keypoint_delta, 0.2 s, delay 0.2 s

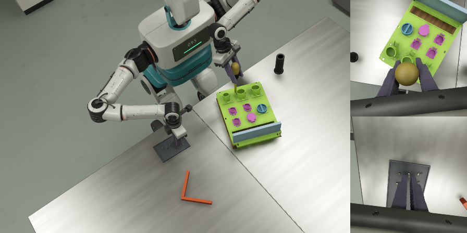R -215 1642 873, -5 100 -2, 52 1 -86, 8. L 76 1481 1093, 29 93 -24, -63 0 -77, 35. Base. Camera 1663, -12 85 52, 99 14 0

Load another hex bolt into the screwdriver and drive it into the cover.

R500506500504500493496500507 L501503500506500510492500492 B500500500
